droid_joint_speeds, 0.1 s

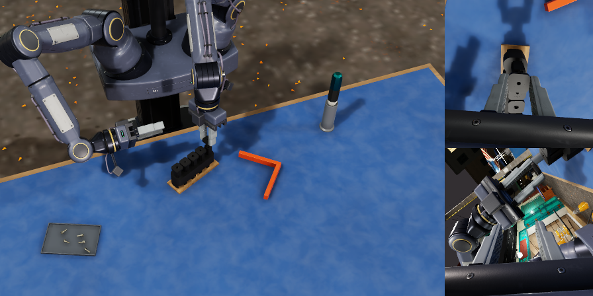R joints 44 49 27 97 44 75 -17, 450 -141 171, -1 100 0, -50 0 -87, 42. L joints -58 53 -44 93 21 46 124, 484 -7 111, 13 -4 -99, 91 40 10, 27. Torso joints 455. Base. Camera 1579 -388 1469, -59 23 -77, 35 94 1

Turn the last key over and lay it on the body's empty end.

[0.00, 0.00, 0.00, 0.00, 0.00, 0.00, 0.00, 0.61, 0.00, 0.00, 0.00, 0.00, 0.00, 0.00, 0.00, 1.00, 0.000, 0.000, 0.000, 0.00]
